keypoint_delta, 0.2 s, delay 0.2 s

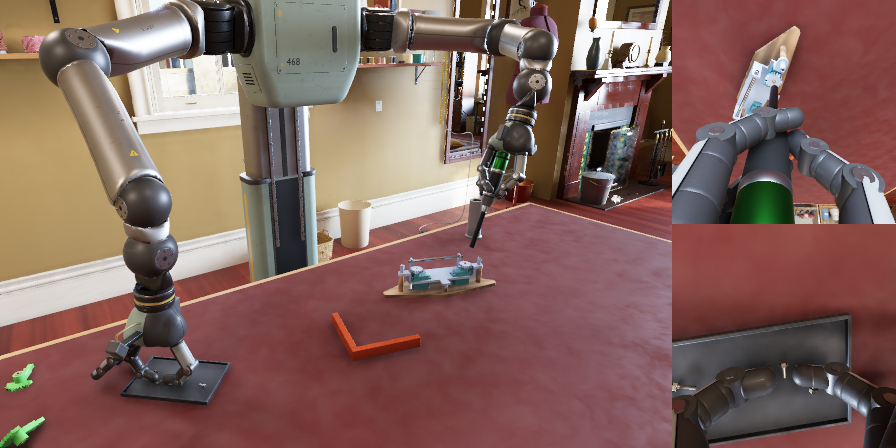R -302 493 585, -8 100 -5, -97 -7 22, 11, tips 0 -14 128, 23 103 129, 0 14 131, -23 100 132. L 346 271 922, -32 92 -24, 55 -3 -83, 22, tips 0 10 145, 23 5 140, 0 -30 149, -23 2 142. Base. Camera 1256, -1 35 94, 100 2 0

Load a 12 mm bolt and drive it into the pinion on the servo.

R499502501504501499495500501t500496505i500499500m500500500r500503498 L500499500491501513508500487t500477488i500499500m500539485r500501499 B500500500
